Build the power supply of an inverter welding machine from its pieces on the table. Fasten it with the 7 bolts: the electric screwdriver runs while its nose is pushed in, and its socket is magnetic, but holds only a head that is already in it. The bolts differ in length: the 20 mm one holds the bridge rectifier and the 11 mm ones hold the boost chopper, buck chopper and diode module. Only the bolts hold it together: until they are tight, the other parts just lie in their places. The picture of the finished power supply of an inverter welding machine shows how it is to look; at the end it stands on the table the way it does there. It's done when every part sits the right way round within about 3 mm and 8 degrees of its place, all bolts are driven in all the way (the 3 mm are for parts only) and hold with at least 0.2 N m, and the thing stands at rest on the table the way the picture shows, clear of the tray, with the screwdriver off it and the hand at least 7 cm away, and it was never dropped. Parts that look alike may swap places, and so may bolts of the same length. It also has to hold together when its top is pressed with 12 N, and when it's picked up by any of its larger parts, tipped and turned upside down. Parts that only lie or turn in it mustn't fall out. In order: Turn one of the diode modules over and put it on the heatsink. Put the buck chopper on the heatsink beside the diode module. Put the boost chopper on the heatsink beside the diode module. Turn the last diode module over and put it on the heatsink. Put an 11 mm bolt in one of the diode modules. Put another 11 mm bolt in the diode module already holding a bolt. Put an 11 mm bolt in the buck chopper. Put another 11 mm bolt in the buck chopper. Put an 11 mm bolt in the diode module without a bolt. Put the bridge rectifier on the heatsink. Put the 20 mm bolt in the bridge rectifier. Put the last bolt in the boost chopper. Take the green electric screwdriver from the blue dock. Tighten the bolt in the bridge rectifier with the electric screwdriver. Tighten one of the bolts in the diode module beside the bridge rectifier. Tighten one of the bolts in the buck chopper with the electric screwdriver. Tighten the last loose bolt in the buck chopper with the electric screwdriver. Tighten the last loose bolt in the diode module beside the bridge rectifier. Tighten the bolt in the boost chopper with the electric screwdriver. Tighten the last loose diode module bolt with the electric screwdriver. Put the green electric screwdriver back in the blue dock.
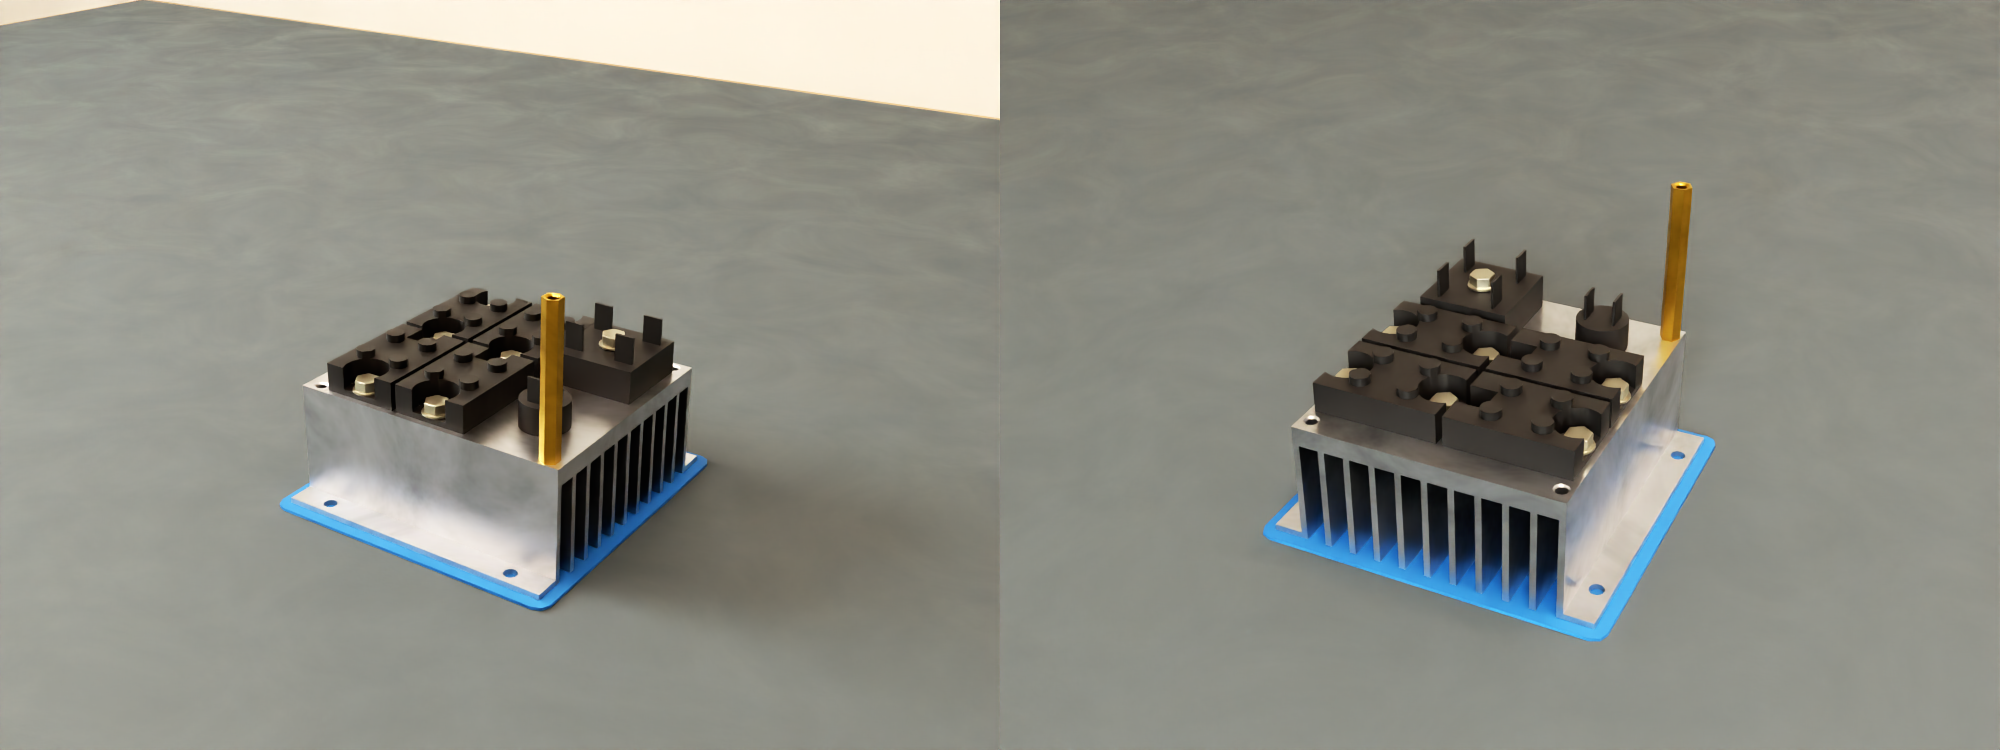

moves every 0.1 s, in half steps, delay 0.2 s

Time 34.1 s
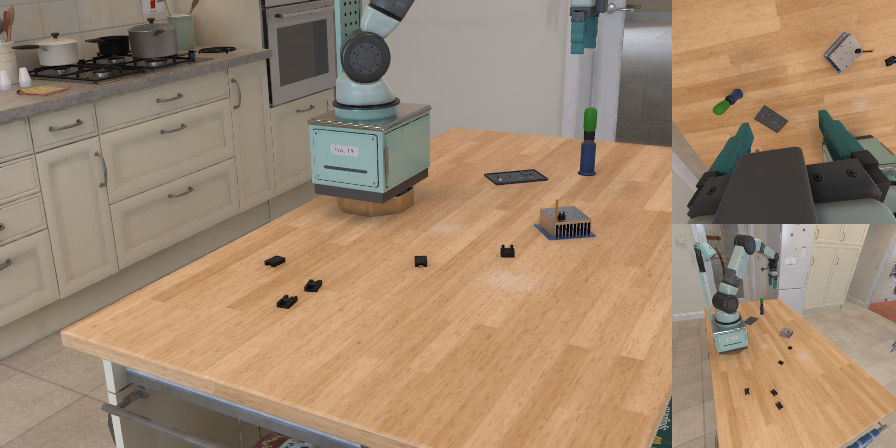C520 R645572726500600500447500415094e566492723

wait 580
R498498496502500501460
R495496489502496504460
R486494474504494508460
R475492451507492512465
R464492432508492513500
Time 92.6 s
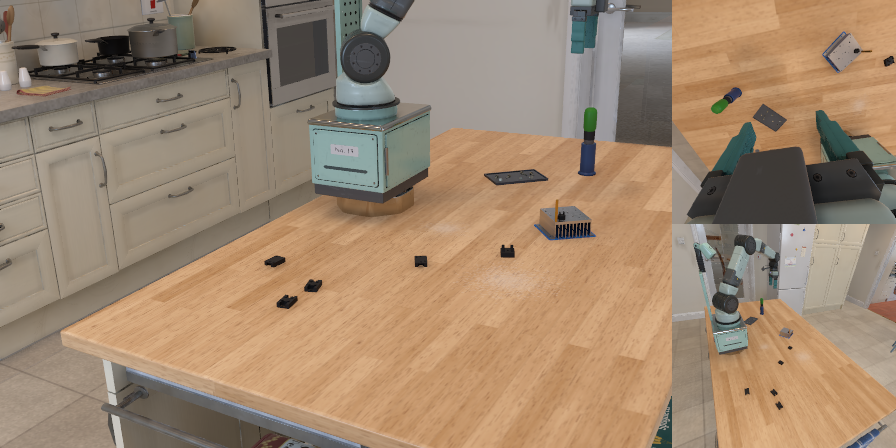C520 R644571725498600501449500414080e566492722

R456496419507490515500
R449500415507490515500
R444502411507490515500
R440506411505490513500
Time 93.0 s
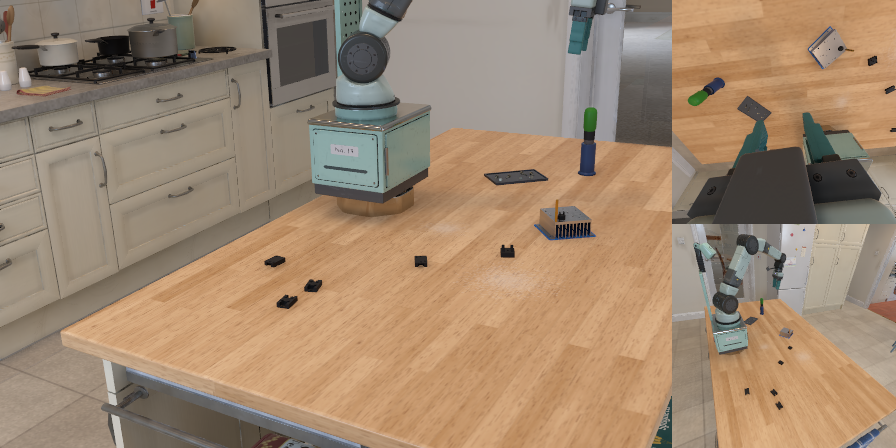C520 R636570710488599506455500411052e565491716

R439510412505492513500
R434514412504492515500
R433514413503492514500
R433514418504492512500
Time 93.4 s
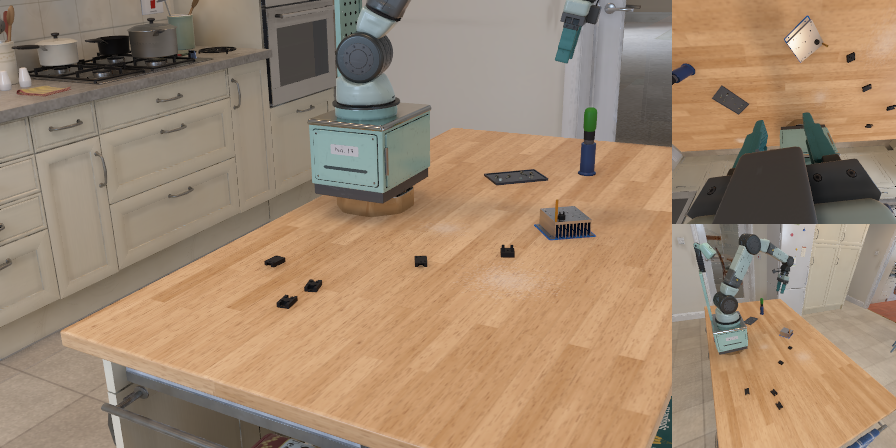C520 R622572691478597510460501408052e561490708

R433516420504492512500
R431520424504490512500
R428524429504490512500
R424528431504492512500
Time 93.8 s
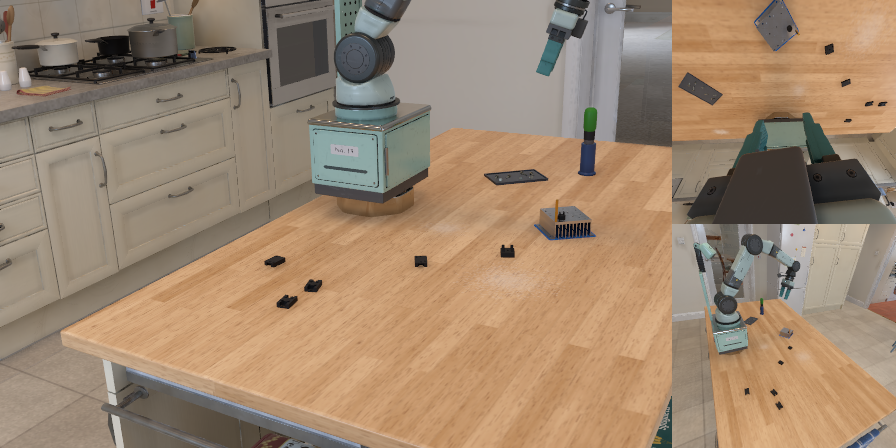C520 R608575674469594511466500406052e558490702

R423530435503492514500
R426530438503492514500
R424534438503492514500
R421540439501492513500
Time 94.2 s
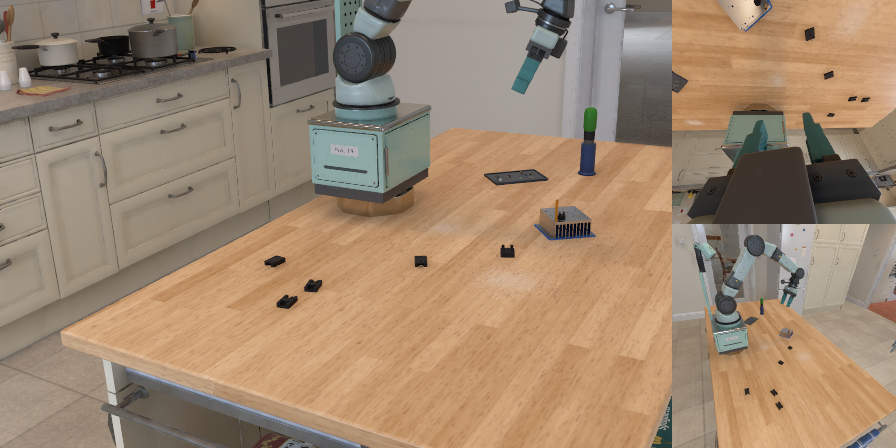C520 R589582658458590512473500404052e556491694

R422544444502492511500
R426548449502492511500
R425552451501492513500
R425558451501492513500
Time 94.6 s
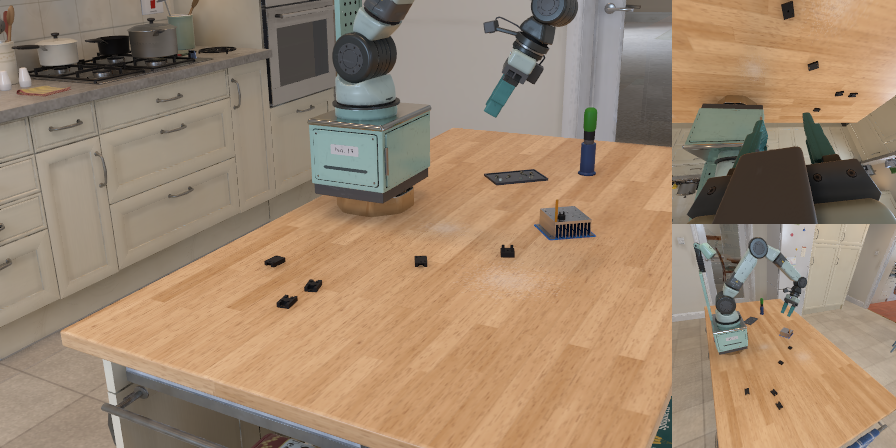C520 R572592646450586511479500402052e556494688

R426560452501492513500
R427568455501492513500
R432574458501492513500
R437580464500494510500
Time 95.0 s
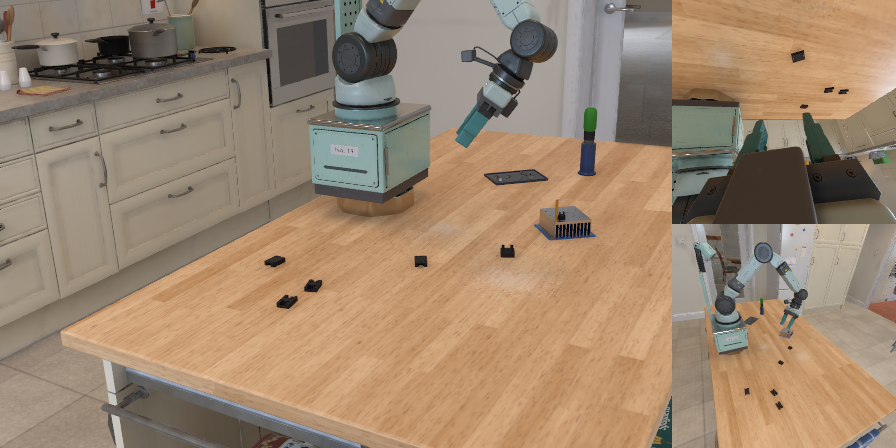C520 R556605636441580509485500401052e559500679

R442588472500494510500
R453592477500494510500
R463596480500494510500
R471596482500494507500
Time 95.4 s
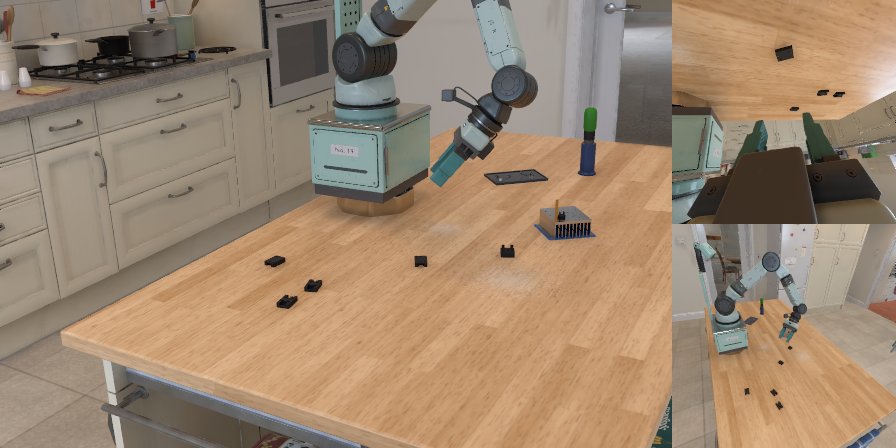C520 R544623630435575507489500401052e564512668

R479588488498494506500
R486582493499496504500
R493570500499496504500
R496552502
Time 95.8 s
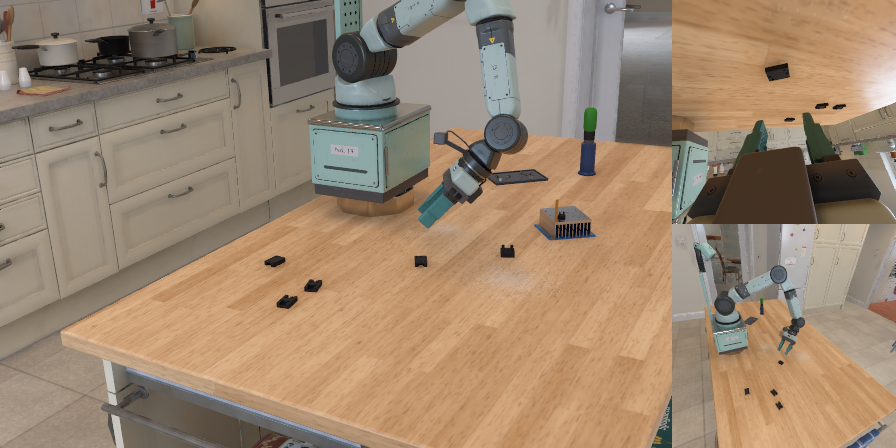C520 R539640627431572505492500400052e569524662

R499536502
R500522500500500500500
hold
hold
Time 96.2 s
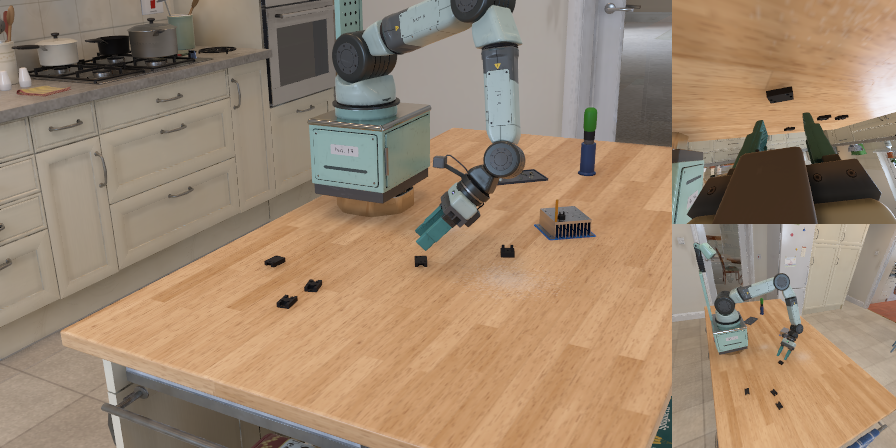C520 R538651627429571504494500400052e573536659

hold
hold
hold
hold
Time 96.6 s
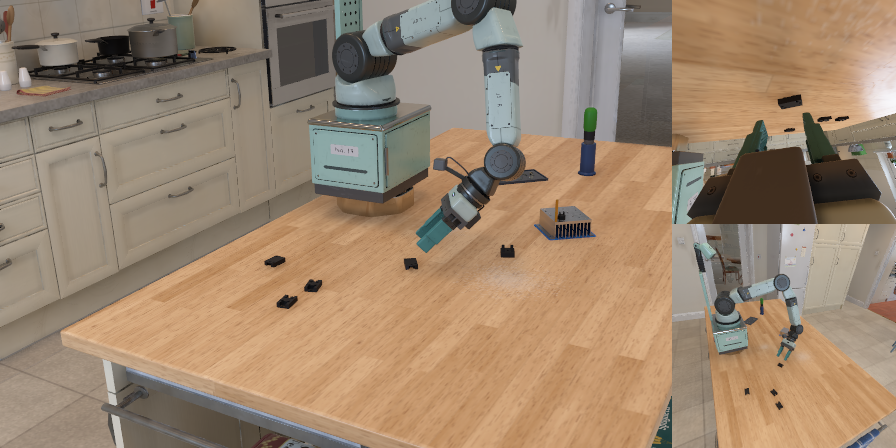C520 R538651627429571504494500400052e574536659

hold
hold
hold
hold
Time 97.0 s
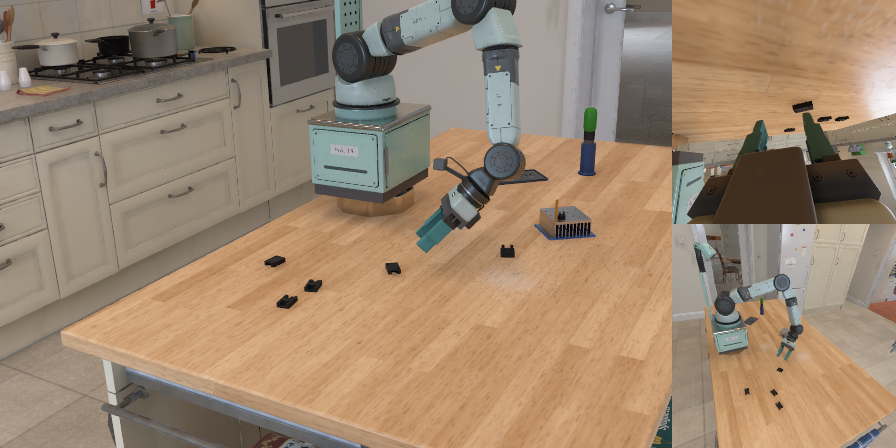C520 R538651627429571504494500400052e574536659

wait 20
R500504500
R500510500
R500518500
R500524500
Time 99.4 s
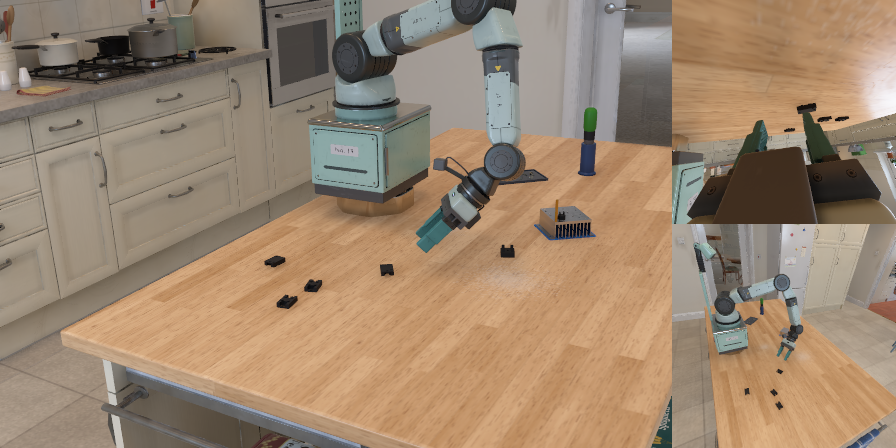C520 R538652627429571504494500400052e574537659

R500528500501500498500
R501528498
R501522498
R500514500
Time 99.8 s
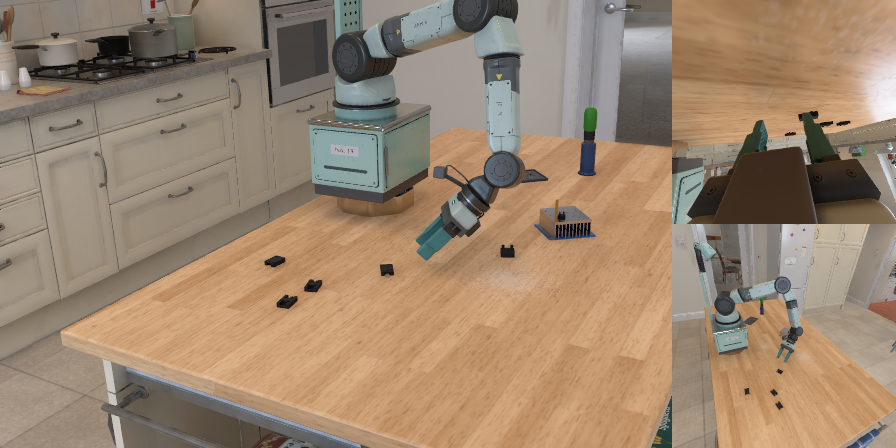C520 R538656627430571505493500400052e574540657

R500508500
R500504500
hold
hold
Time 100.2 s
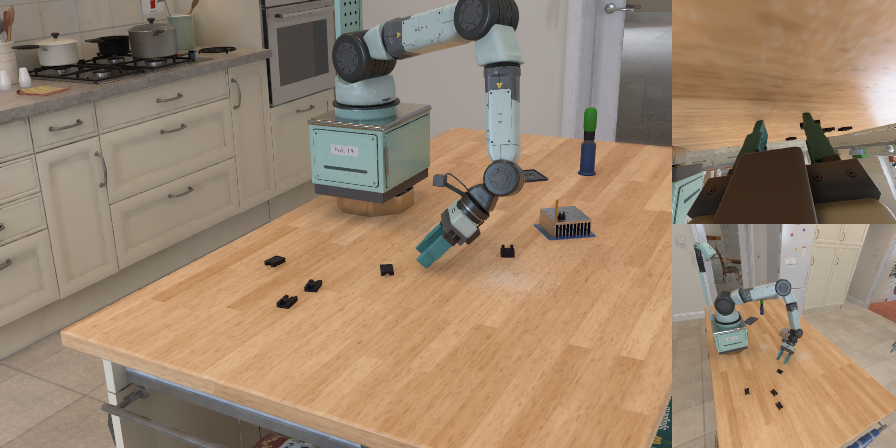C520 R538660627430571505493500400052e575543656

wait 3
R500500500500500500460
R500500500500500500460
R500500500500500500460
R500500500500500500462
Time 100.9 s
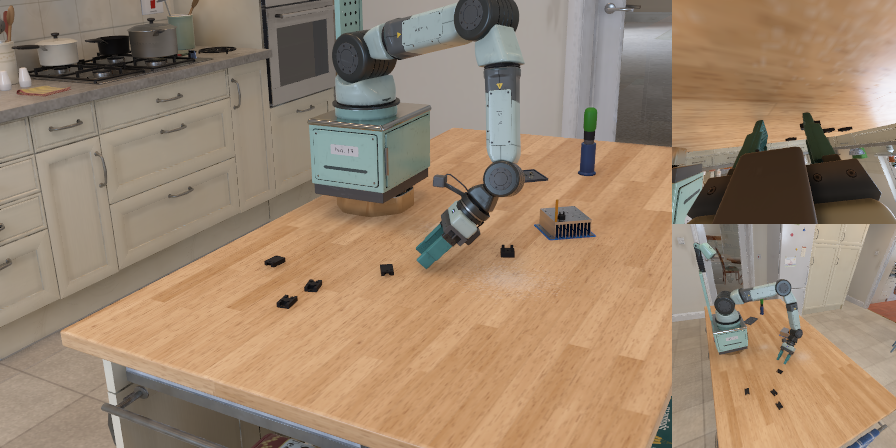C520 R538660627430571505494500400038e575543656

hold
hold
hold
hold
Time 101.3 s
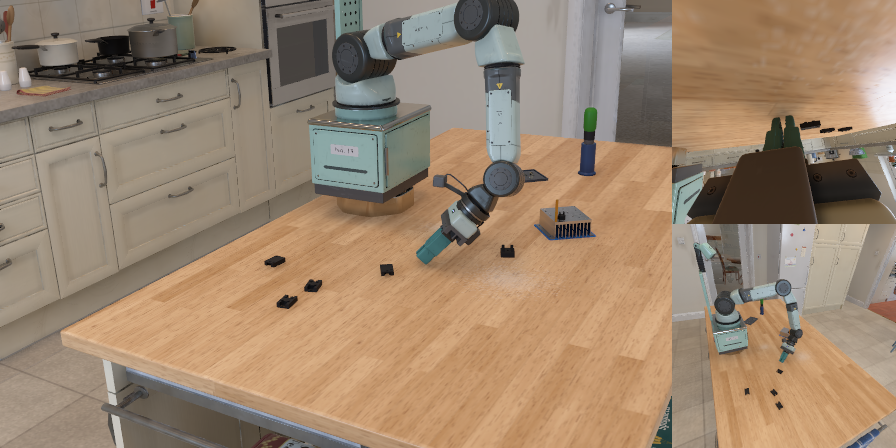C520 R538660627430571505494500400000e575543656

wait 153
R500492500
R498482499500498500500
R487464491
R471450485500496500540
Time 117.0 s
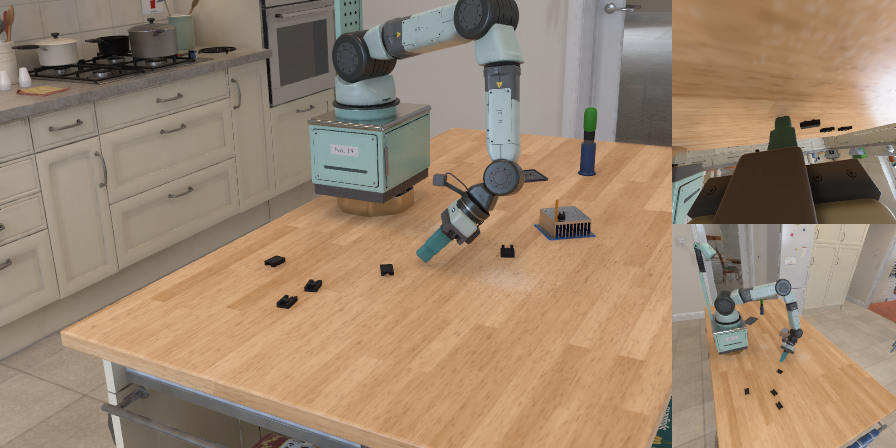C520 R538659627430571505494500400000e575543657

R452452474500494500540
R437466469499494502540
R435486468499494502536
R445502470500494500500
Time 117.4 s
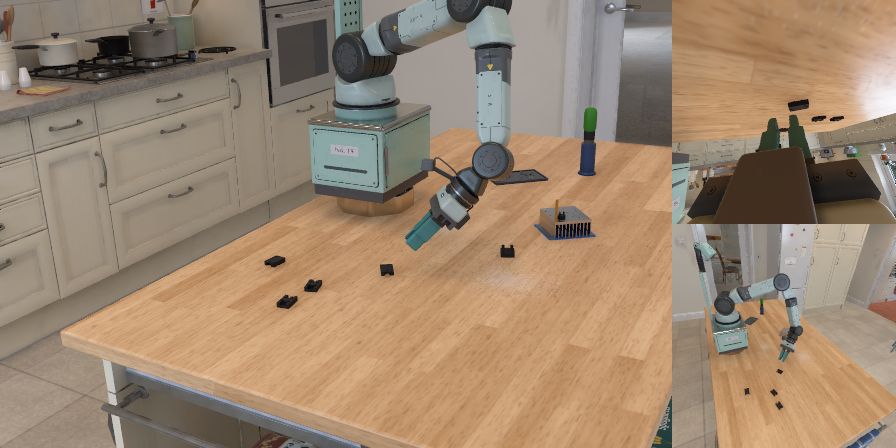C520 R531650623430571502497500400023e571535657

R465512481502496501500
R481514489499496502500
R492510494
hold
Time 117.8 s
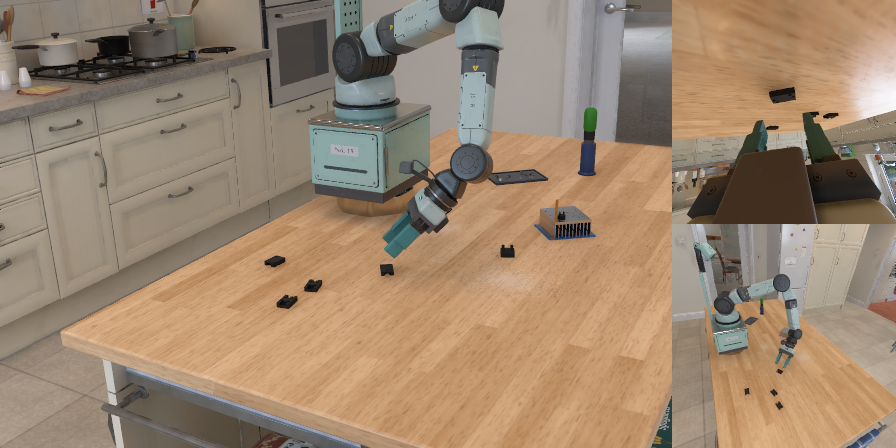C520 R520651618429571499501500400052e567535653

hold
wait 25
R500504500
R500510500
R500518500
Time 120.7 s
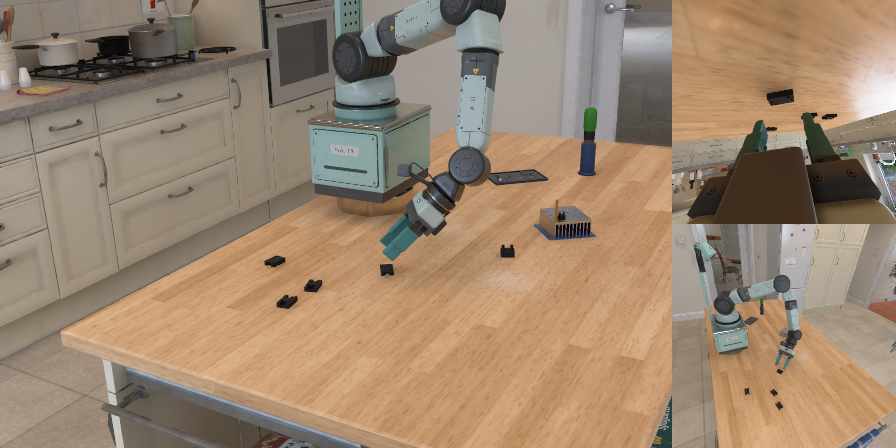C520 R520651618429571498502499400052e567536653

R501526498501500498500
R501528498
R498526499
R500520500
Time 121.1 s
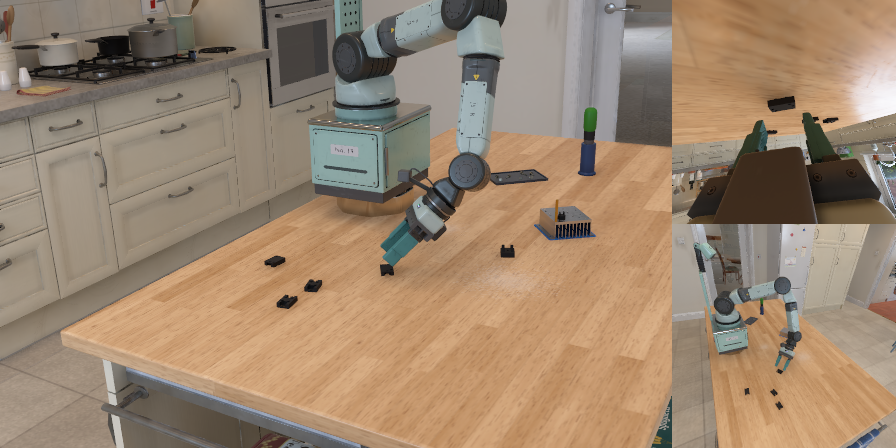C520 R520655618429571499502500400052e568539652

R500514500
R501510498
hold
R500502500
